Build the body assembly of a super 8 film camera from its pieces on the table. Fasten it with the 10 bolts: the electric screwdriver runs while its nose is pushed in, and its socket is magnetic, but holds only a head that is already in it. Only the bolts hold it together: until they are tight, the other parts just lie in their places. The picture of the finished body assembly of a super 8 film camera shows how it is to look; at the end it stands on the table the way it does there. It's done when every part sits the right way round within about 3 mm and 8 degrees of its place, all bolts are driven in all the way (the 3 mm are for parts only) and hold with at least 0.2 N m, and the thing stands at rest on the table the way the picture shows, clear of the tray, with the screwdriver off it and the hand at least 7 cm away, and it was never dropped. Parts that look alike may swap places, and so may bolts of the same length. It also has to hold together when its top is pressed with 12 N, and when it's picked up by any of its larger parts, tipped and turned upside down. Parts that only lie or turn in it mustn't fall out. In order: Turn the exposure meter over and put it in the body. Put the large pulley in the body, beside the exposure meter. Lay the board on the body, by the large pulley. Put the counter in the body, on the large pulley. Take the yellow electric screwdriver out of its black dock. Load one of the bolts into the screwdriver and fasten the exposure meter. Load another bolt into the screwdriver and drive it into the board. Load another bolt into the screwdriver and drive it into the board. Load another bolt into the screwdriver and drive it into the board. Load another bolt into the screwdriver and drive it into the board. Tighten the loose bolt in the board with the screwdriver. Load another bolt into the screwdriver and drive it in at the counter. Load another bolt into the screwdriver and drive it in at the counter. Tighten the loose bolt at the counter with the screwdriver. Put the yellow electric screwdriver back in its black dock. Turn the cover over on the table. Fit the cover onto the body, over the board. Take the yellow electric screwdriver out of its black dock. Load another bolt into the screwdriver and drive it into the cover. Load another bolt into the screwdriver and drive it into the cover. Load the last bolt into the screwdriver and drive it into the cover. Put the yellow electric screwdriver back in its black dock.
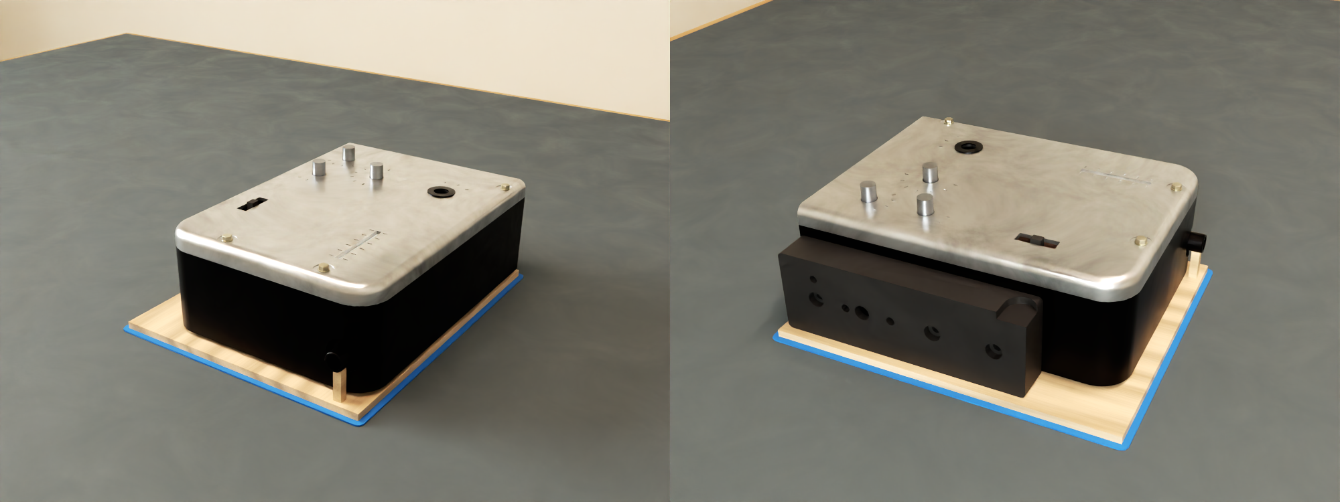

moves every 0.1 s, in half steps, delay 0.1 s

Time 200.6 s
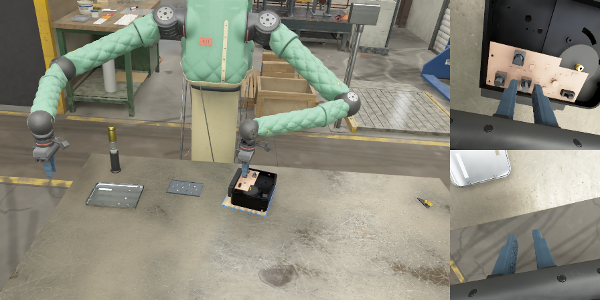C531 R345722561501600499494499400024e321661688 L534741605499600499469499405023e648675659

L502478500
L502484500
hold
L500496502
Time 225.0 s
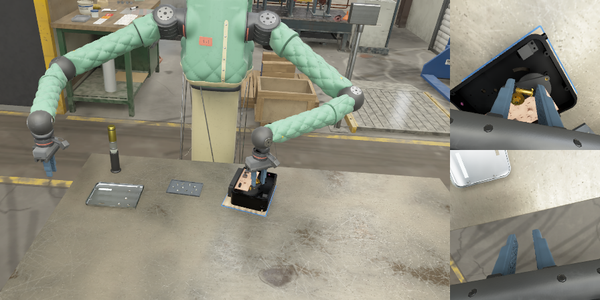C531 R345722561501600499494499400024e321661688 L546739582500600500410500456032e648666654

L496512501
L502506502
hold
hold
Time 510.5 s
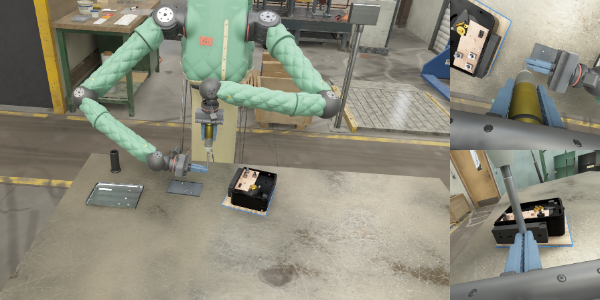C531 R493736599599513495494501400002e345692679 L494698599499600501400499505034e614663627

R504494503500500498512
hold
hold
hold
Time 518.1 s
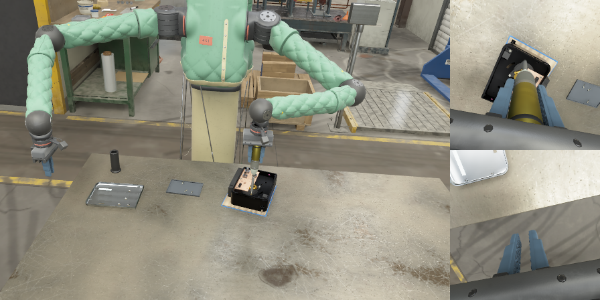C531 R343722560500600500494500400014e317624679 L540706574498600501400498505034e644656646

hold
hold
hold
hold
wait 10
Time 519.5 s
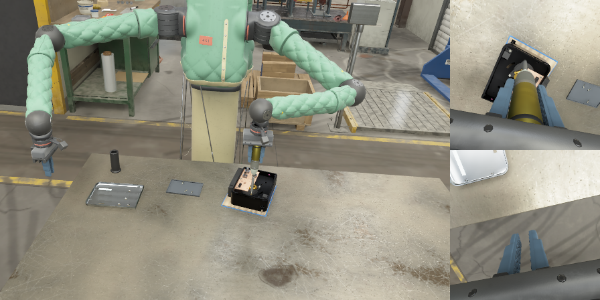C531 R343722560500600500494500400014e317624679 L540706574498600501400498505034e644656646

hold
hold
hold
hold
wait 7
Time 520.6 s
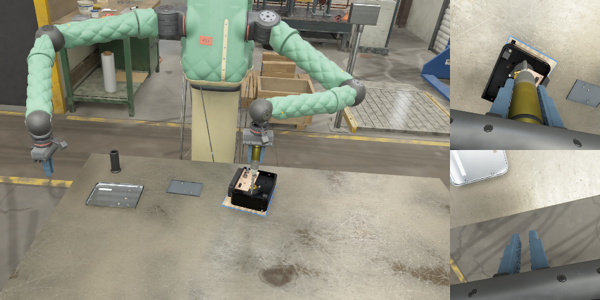C531 R343722560500600500494500400014e317624679 L540706574498600501400498505034e644656646

hold
hold
hold
hold
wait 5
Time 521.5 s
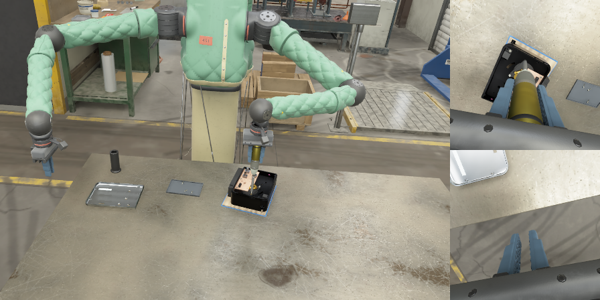C531 R343722560500600500494500400014e317624679 L540706574498600501400498505034e644656646

hold
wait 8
L502498502
L502500502
L501502504
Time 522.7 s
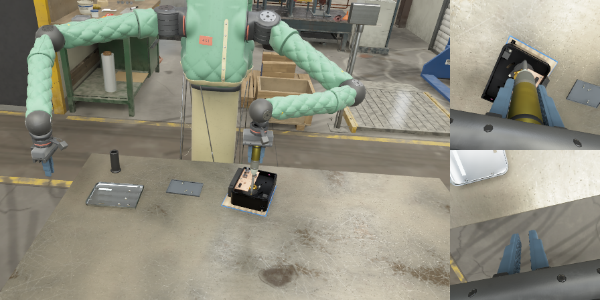C531 R343722560500600500494500400014e317624679 L540706574498600501400498505034e644656646

L501504504
L501506504
L501504504
L502502502
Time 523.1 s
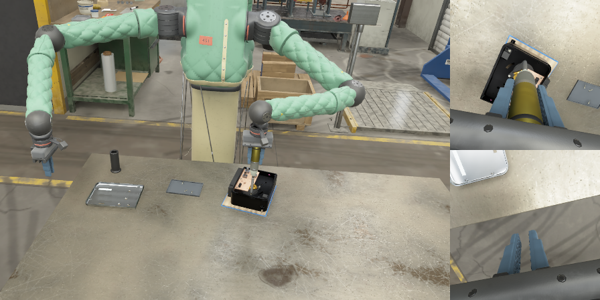C531 R343722560500600500494500400014e317624679 L540708574498600501400498505034e644656646

L502502502
hold
hold
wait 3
L502498502
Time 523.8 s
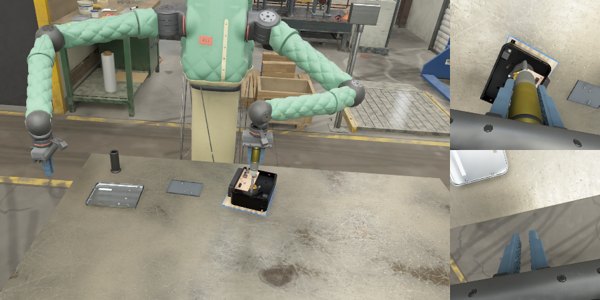C531 R343722560500600500494500400014e318624679 L540708574498600501400498505034e644657646

L501496504
L503496505
L504494503
L504496503
L502500502
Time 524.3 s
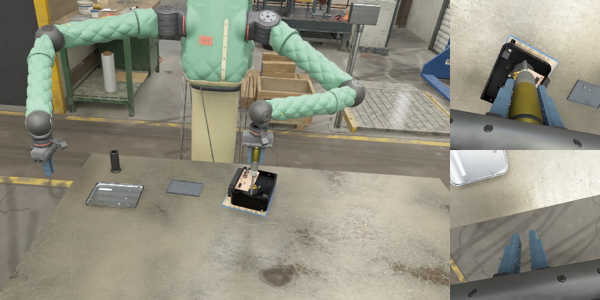C531 R343722560500600500494500400014e317624679 L540708574498600501400498505034e644657646

L502502502
hold
hold
hold
hold
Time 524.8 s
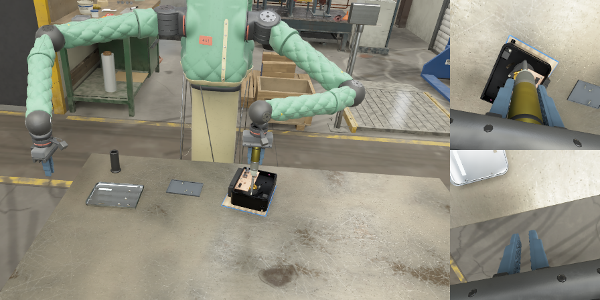C531 R343722560500600500494500400014e317624679 L540708574498600501400498505034e644657646

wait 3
L502498502
L502494500
L502492500
L502490500
L502488502
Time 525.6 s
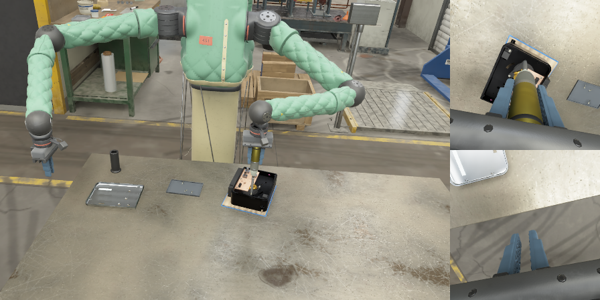C531 R343722560500600500494500400014e317624679 L540708574498600501400498505034e644657646

hold
hold
hold
hold
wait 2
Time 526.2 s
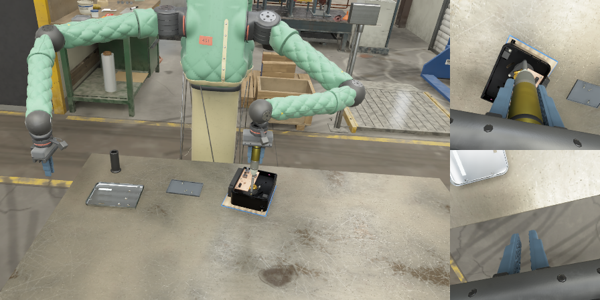C531 R343722560500600500494500400014e317624679 L540707574498600501400498505034e644656646

hold
hold
hold
hold
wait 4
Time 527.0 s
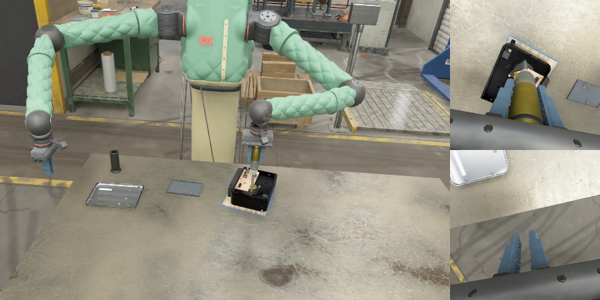C531 R343722560500600500494500400014e317624679 L540707574498600501400498505034e644656646

hold
hold
hold
hold
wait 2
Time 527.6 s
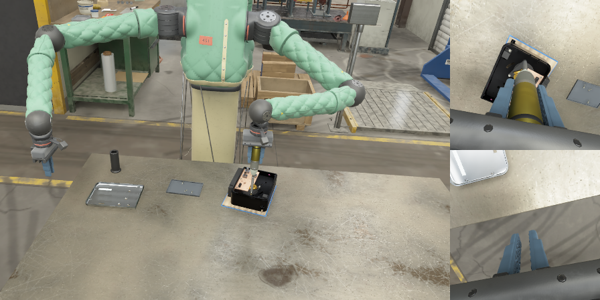C531 R343722560500600500494500400014e317624679 L540707574498600501400498505034e644656646

hold
hold
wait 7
L501498504
L501502504
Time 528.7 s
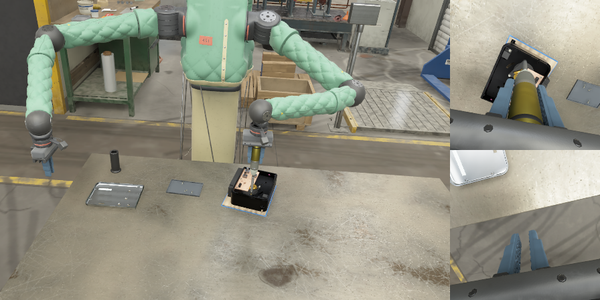C531 R343722560500600500494500400014e317624679 L540707574498600501400498505034e644656646

L502504502
L502502502
hold
hold
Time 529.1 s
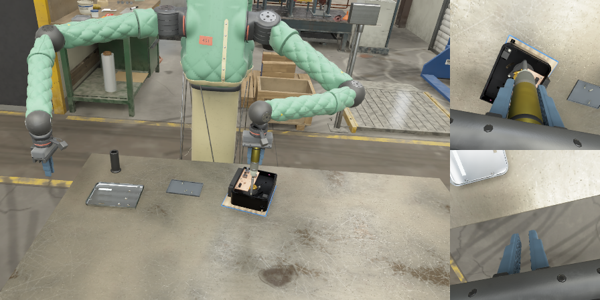C531 R343722560500600500494500400014e317624679 L540708574498600501400498505034e644657646

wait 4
L504498503
hold
L504498501
L504500501
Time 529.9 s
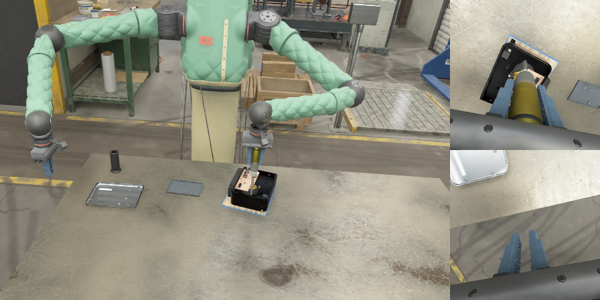C531 R343722560500600500494500400014e317624679 L540709574498600501400498505034e644657646

L504502501
L506502503
hold
L504498503
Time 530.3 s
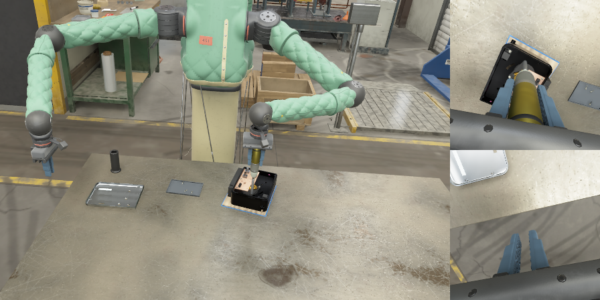C531 R343722560500600500494500400014e317624679 L541710574498600501400498505034e644657647

hold
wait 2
L504500503
L502502502
L502504502
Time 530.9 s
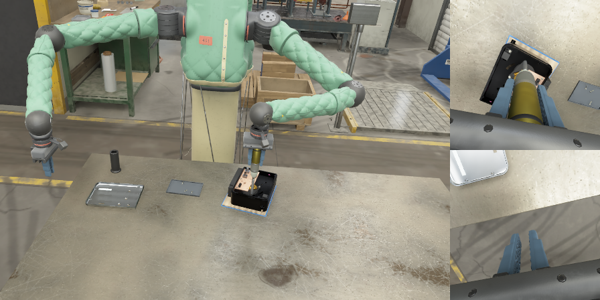C531 R343722560500600500494500400014e317624679 L541710574498600501400498505034e645657647

L502504500
L502504500
L502504502
L504504503
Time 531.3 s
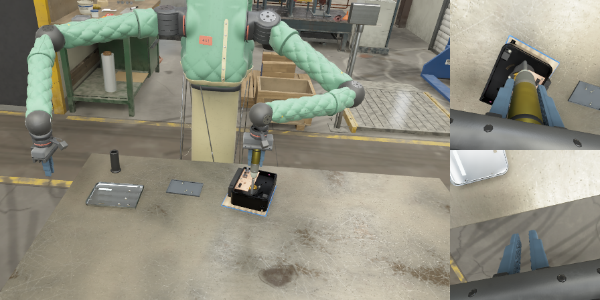C531 R343722560500600500494500400014e318624679 L541710574498600501400498505034e644658647

L504504503
L504506503
hold
hold
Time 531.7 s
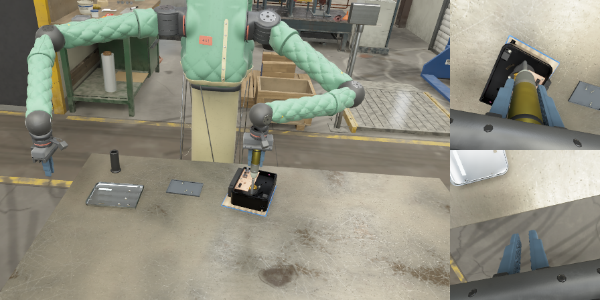C531 R343722560500600500494500400014e318624679 L541711574498600501400498505034e644658647

hold
hold
L502506502
hold
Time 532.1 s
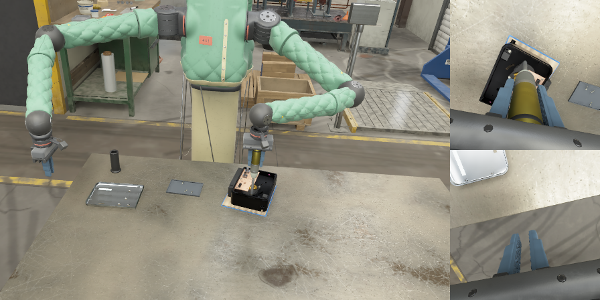C531 R343722560500600500494500400014e318624679 L541711574498600501400498505034e644658647

hold
hold
hold
hold
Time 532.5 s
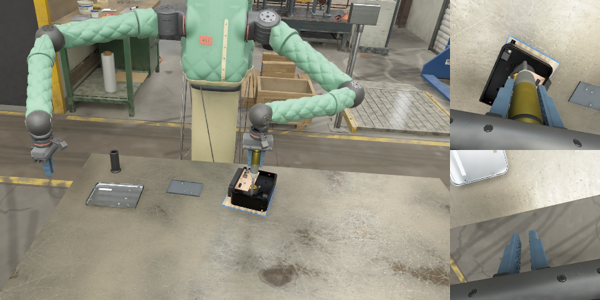C531 R343722560500600500494500400014e318624679 L541711574498600501400498505034e644658647

hold
hold
hold
L504504503
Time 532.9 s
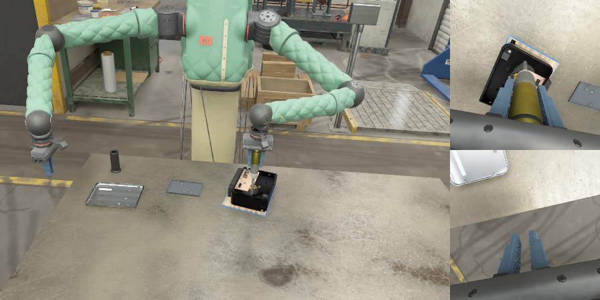C531 R343722560500600500494500400014e318624679 L541711574498600501400498505034e644658647

L504506503
hold
hold
hold
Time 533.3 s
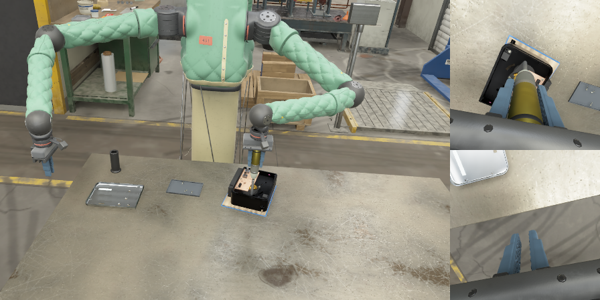C531 R343722560500600500494500400014e318624679 L541711574498600501400498505034e644658647

L504506503
hold
hold
hold
